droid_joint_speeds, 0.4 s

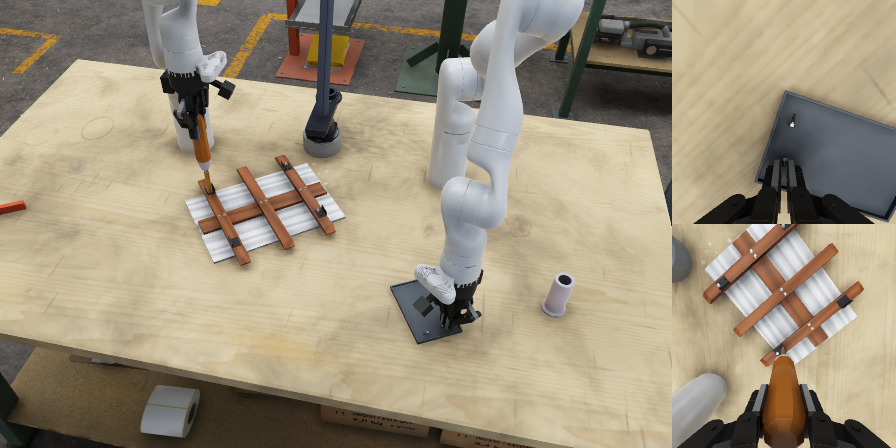R joints 33 -4 3 127 0 56 59, 264 -211 226, 1 1 -100, 100 -1 1, 30. L joints -17 43 -18 106 22 35 28, 505 374 28, 0 0 -100, -66 -75 0, 5. Camera 1254 307 1014, -69 -15 -71, -21 98 0

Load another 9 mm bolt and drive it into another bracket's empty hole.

[0.00, 0.00, 0.00, 0.00, 0.00, 0.00, 0.00, 1.00, 0.00, 0.00, 0.00, -0.01, 0.00, 0.01, 0.00, 1.00]
